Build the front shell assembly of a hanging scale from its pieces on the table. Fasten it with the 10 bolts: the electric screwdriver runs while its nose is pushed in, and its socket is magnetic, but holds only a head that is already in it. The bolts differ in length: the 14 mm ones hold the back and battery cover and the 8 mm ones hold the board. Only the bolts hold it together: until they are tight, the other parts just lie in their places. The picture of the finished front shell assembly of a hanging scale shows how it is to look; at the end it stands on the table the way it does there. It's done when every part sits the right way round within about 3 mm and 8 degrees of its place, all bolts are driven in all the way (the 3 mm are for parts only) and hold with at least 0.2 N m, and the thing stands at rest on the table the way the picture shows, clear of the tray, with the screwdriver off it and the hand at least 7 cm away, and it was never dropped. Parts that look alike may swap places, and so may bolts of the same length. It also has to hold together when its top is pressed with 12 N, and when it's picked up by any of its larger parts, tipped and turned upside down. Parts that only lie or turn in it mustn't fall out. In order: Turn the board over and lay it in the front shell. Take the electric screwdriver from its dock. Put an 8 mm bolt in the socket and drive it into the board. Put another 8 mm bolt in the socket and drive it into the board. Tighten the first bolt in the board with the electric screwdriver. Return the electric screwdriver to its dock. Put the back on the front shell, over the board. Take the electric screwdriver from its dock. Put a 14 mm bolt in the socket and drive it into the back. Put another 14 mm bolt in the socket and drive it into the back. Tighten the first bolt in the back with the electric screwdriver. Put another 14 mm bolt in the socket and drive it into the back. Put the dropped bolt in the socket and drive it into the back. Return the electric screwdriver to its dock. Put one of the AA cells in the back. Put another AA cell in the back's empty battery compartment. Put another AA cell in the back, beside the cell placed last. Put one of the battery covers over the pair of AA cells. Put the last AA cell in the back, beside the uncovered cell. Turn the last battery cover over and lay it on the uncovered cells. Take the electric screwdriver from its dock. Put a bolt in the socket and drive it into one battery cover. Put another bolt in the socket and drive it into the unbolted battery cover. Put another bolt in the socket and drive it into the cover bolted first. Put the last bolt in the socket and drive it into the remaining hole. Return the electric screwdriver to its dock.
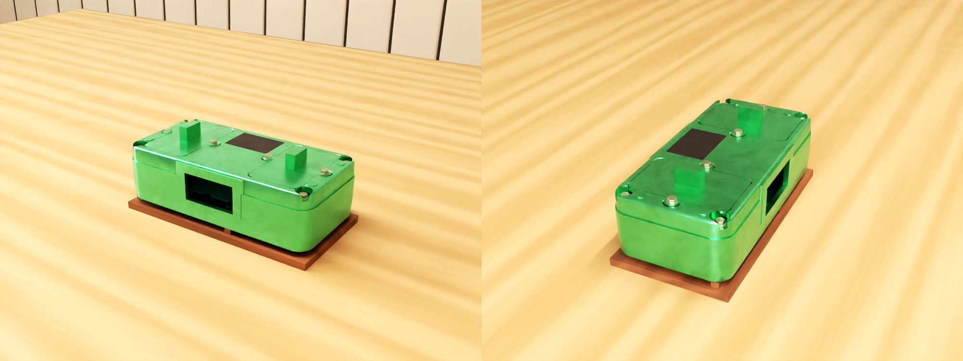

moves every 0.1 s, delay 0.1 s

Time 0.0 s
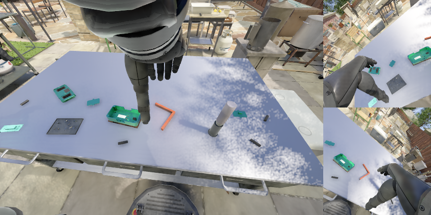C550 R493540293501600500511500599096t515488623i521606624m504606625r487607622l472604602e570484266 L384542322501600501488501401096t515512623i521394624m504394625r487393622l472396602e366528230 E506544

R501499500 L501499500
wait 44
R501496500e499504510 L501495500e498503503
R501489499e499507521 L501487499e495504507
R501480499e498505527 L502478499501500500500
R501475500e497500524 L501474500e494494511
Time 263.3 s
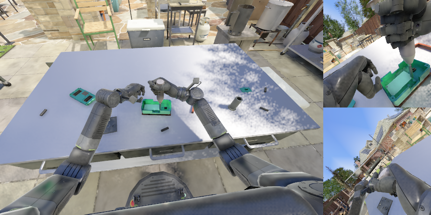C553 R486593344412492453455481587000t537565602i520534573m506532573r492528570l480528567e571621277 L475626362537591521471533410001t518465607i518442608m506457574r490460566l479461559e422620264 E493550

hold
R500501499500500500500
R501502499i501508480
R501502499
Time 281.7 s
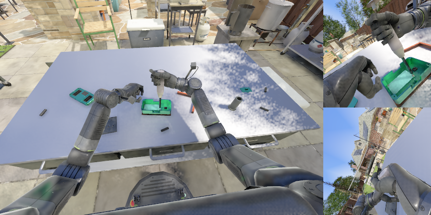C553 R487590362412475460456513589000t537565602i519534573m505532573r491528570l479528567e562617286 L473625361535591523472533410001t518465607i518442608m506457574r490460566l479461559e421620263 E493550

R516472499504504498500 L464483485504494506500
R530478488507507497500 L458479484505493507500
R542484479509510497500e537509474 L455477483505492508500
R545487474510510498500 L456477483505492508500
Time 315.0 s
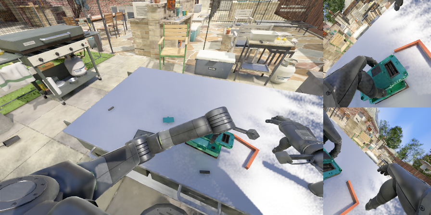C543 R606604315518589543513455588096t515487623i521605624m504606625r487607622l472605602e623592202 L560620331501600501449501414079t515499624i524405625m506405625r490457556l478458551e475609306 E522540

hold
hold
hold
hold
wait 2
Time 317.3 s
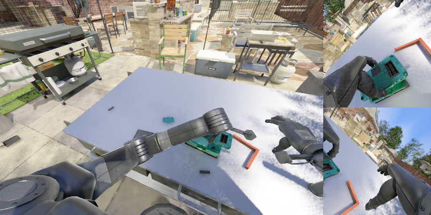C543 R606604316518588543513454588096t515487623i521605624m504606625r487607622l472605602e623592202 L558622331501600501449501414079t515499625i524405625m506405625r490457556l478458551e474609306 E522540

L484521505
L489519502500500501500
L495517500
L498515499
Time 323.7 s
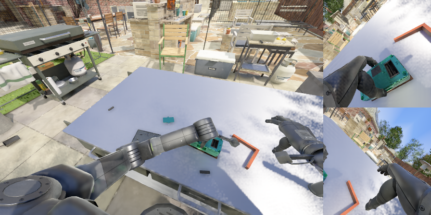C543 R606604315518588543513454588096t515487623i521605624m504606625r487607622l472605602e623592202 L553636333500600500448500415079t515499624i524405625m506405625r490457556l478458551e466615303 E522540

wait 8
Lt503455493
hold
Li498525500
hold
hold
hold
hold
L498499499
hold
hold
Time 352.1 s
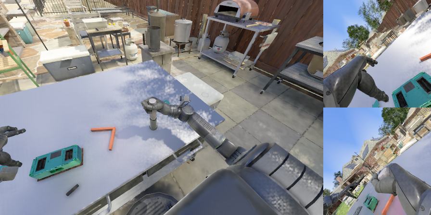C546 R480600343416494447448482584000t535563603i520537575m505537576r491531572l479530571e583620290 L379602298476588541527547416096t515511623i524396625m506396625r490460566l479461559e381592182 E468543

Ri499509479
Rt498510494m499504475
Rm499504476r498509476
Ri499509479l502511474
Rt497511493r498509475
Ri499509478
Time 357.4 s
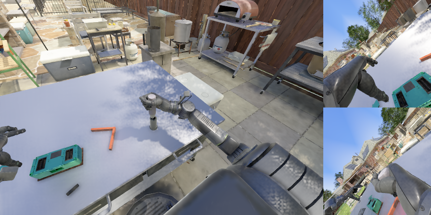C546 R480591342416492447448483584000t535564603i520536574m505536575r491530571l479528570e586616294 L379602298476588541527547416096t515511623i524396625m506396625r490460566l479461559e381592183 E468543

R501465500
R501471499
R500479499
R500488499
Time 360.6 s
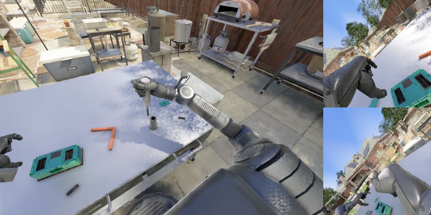C546 R472570342419492443444485582000t536564602i520536574m505536575r491530571l479528570e585605310 L378605295477590537531543415048t515496623i515410625m506456575r490460566l479461559e381591181 E468543

R447470498498491497500e456478542 L492526478490495492500t501490487i501511484
R446469498498491497500 L492527477489494492500t501488493i501509491
R447469497498491496500t498510494 L492528477489494492500t501490498i501510498
R448467497498491496500 L491529477490494492500t501489499i501511500
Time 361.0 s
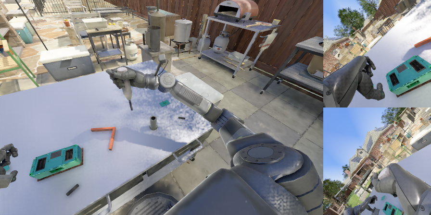C546 R452559341426492433434489574000t536564602i520536574m505536575r491530571l479528570e568598325 L376616287485596524540528413026t516481607i516424608m506456575r490460566l479461559e381588176 E468543

R450467497498492497500 L492528477490495492500i502512500
R449466498498492497500 L493526477490495492500i501508500
R452469498499492497500 L495521481491495493500t500497500
R456471498499492498500e448472507 L496517485493496495500t500495500i500504500
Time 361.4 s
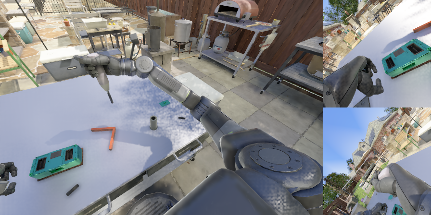C546 R432547340435492424424494565000t536564603i520536574m505536575r491529571l479528570e545589334 L372628277494599509549511413009t517471606i518438608m506456575r490460566l479461559e381585172 E468543

R467477498499495498500 L498512489495497497500t500500499i501505498m500500499
R480485498499497498500 L500507493497499498500t501494496i502512494m500500497r500499498l500499498
R492491499 L501503496t502486492i504517490m500500497r500500497l500500497
Lt502485493i503513492m500500497r500500497
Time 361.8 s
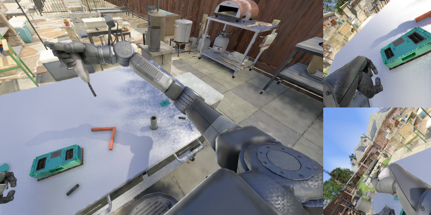C546 R418538339442492419419497558000t536564603i520536574m505536575r491529571l479528569e529581336 L371634272500600501553501415002t518467605i519445606m506456573r490460565l479461559e382584171 E468543

Lt499505504i498491505m500500503r500500502l500500502
R502498499501500500500 Lt499503504m500500502r500500502l500500502
Lm500500502r500500503l500500503
R501498499m500505476 Lm500500501l500500501
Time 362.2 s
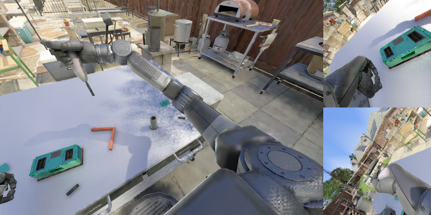C546 R417538339442491419419497558000t536564603i520536574m505536575r491529571l479528569e528580336 L371634272500600501553501415000t518464605i519444606m506456573r490460565l479461558e381584171 E468543

hold
hold
Rm499505476 B499506500
B498516500
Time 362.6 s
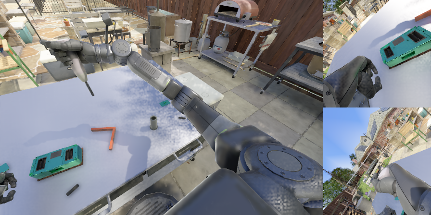C546 R417538339442491419419497558000t536564603i520536574m506536575r491529571l479528569e528580335 L371634272500600501553501415001t517465607i518441608m506456574r490460566l479461560e382584171 E468543

Rl500513475 B497527500
Rl499513475 L498500497 B495537500
B494546499
B493553499
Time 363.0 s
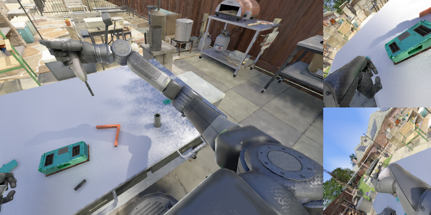C546 R416538339442491419419497558000t536564603i520536574m506536575r491529571l479528570e527580334 L371634271500600501553501415001t517465607i518441608m506456574r490460566l479461559e380584170 E467543

B493557499
B493559500
B493560500
B493558499
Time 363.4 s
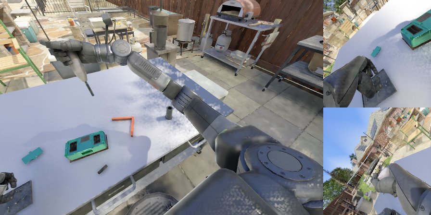C546 R417537339442491419419497558000t536564603i520536574m506536575r491529571l479528570e528580336 L371634272500600501553501415001t517465607i518441608m506456574r490460566l479461559e381584171 E468543

Rr499510475 B493553499
B494545500
B495537500
B497527499
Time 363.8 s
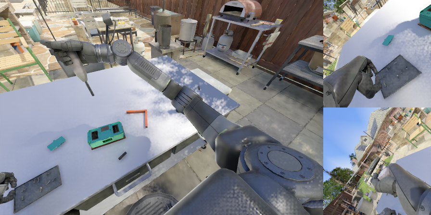C546 R417538339442492419419497558000t536564603i520535574m506536575r491529571l479528570e529580336 L372634272500600501553501415001t517465607i518441608m506456574r490460566l479461559e383584172 E468543

Rm498505476 B498516499
hold
hold
hold
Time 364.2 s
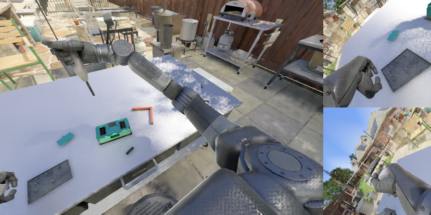C546 R417538340442491419419497558000t536564603i520535574m505536575r491529571l479528570e529580336 L372634273500600501553501415001t517465607i518441608m506456574r490460566l479461559e383585172 E468543

Rr498510475
hold
Rm499505476
hold
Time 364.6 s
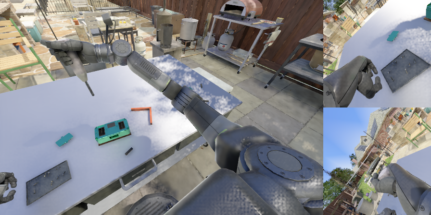C546 R417538339442491419419497558000t536564603i520535574m505536575r491529571l479528569e528580335 L371634272500600501553501415001t517465607i518441608m506456574r490460566l479461559e381584171 E467543

hold
hold
hold
hold
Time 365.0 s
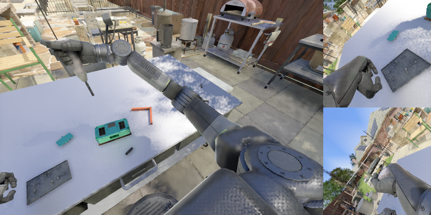C546 R417538339442491419419497558000t536564603i520535574m505536575r491529571l479528569e528580335 L371634272500600501553501415001t517465607i518441608m506456574r490460566l479461559e382584171 E468543

hold
E503500
E518501
E545504
E579507
E611510
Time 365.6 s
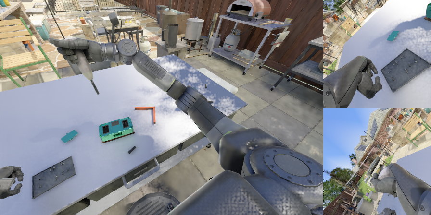C547 R424537344437491423423497563000t536564603i520535574m505536575r491529571l479528569e534580333 L374634280500600501547501412001t517465607i518441608m506456574r490460566l479461559e378584179 E471544

E635513
E648514
E649514
Rl499512475 E639513
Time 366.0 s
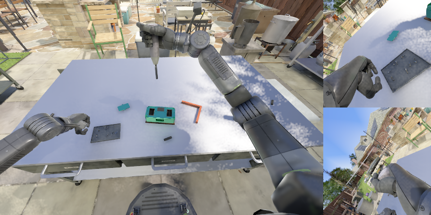C550 R490536367407491464464497593000t536564603i520535574m505536575r491529571l479528569e581579303 L415633336501600501498501400001t517465607i518441608m506456574r490460566l479461559e369583245 E501546

E617511
E584508
hold
hold
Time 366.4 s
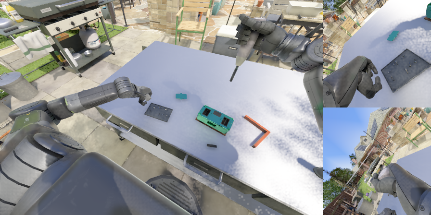C552 R561535353402491516516497599000t536564603i520535574m505536575r491529571l479528569e607578252 L481632364501600501447501415001t517465607i518441608m506456574r490460566l479461559e395582310 E531549

hold
hold
hold
hold
Rm500505476
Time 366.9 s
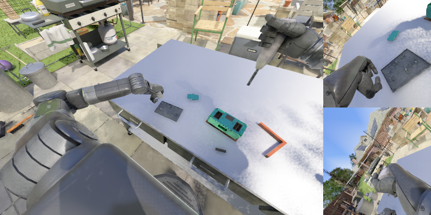C552 R570535348403491523523497597000t536564603i520535574m506536575r491529571l479528569e608578244 L491632365501600500441501419001t517465607i518441608m506456574r490460566l479461559e401582318 E536550

hold
hold
hold
Ri500509477m499505476
Rt499510494
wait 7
Rt497511493
Rm498505476
hold
Ri499509478
hold
Rr498510475
hold
hold
hold
Rm499505476
hold
hold
hold
hold
hold
Rt497511492
hold
hold
hold
hold
hold
Rt498510494
hold
hold
hold
hold
Rl500513475
hold
Rl499513475
hold
hold
hold
Rt498510494
hold
Rm500505476
L501500499500498500500
L502502499500496500500
L506507499500491500500
Rm499505476 L509511499500487500500
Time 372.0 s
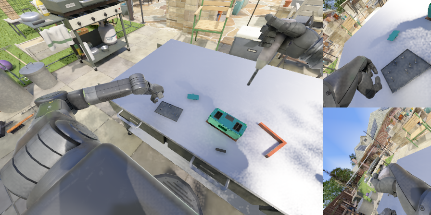C552 R570535348403491523523497597000t536564603i520535574m506536575r491529571l479528569e608578244 L491632365501600500442501418001t517465607i518441608m506456574r490460566l479461559e402583318 E536550

L511514500500484500500
L510515501501484500500
L508513500501488500500
L504509499500492501500
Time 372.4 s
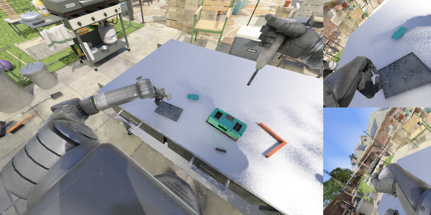C552 R570535348403491523523497597000t536564603i520535574m506536575r491529571l479528569e608578244 L495638366501600500461501408001t517465607i518441608m506456574r490460566l479461559e409594317 E536550

L501505499
hold
L500499499
hold
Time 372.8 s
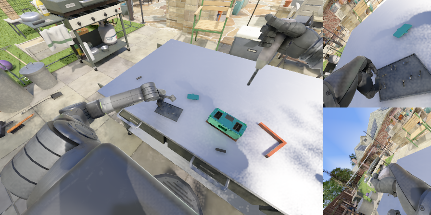C552 R570535348403491523523497597000t536564603i520535574m505536575r491529571l479528569e608578244 L496641366501600500467501406001t517465607i518441608m506456574r490460566l479461559e412597317 E536550

hold
Rm498505476
hold
Rl498512475
Rl499512475
Rl499512475
hold
Rm499505476
L503502498501499500500
L507506497
Ri500509478 L510509496500498500500
L509510497
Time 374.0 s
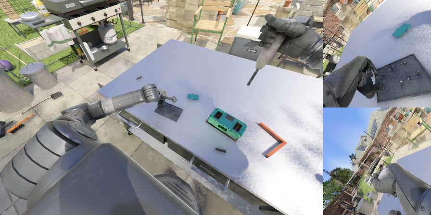C552 R570535348403491523523497597000t536564603i520535574m505536575r491529571l479528569e608578244 L498643366501600501468501405001t517465607i518441608m506456574r490460566l479461559e413599316 E536550

L506509498
L502507498
L500504499
hold
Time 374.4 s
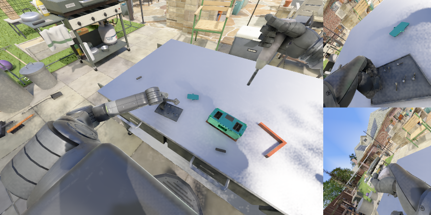C552 R570535348403491523523497597000t536564603i520535574m505536575r491529571l479528569e608578244 L499647365500600501469501405001t517465607i518441608m506456574r490460566l479461559e416602316 E536550

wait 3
Rl499513475
Lt500497500i500501501
Lt500495500i500504501
Lt500495500
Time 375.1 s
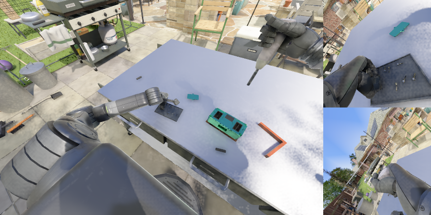C552 R570535348403491523523497597000t536564603i520535574m505536575r491529571l479528569e608578244 L499647366501600501469501405000t517464607i518442607m506456574r490460566l479461559e416602316 E536550

L500501498500500500500t500496500i501505500
Lt500497500i501506499
Lt500499498i500503498m500500499r500500499
Lt500498498i500503498m500500497r500500497l500500498
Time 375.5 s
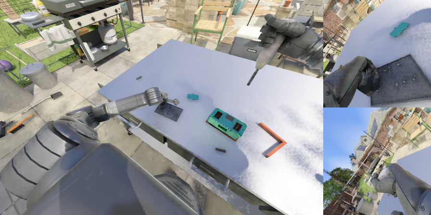C552 R570535348403491523523497597000t536564603i520535574m505536575r491529571l479528569e608578244 L499647366501600502469502405000t517459607i519445609m506456574r490460566l479461559e416602315 E536550

L499499498
L499497499m500500497r500500497l500500497
Rt497511493m500505476 L500495499m500500497r500500497
L501493499m500500497l500499498
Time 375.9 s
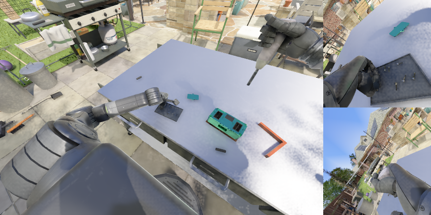C552 R570535348403491523523497597000t536564603i520535574m505536575r491529571l479528569e608578244 L499647365501600501469502405000t517459606i519446608m506456572r490460564l479461558e415602315 E536550

L500494499m500500497r500499498l500499498
L500496499
Rm499505476
hold
